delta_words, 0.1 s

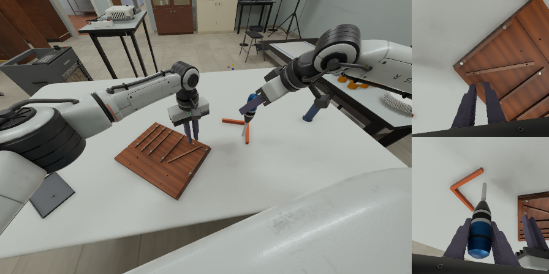R 148 308 392, -34 84 42, -78 0 -63, 37. L -54 434 356, 1 100 0, -87 0 -49, 17. Base. Head -20 50. Camera 493, 0 77 64, 100 0 0

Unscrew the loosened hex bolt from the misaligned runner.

R up 1 close 10 L down 9 away 1 tipaway 0 B500500500
